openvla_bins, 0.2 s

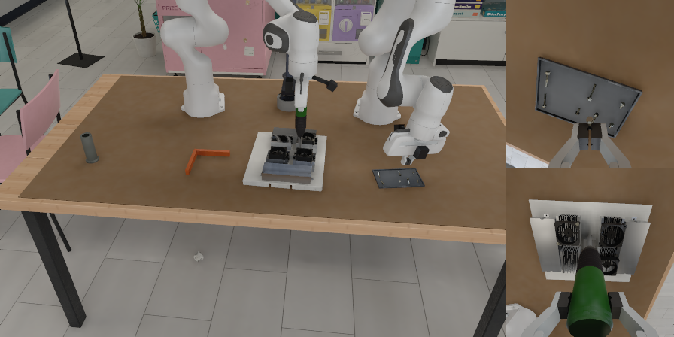R 158 -210 1489, 3 81 59, -14 59 -80, 37. L 501 -25 1500, -15 78 60, 95 -6 32, 2. Camera 939, -3 -81 -59

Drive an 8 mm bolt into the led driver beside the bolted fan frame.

128 128 128 128 128 128 0 121 126 127 134 102 135 14
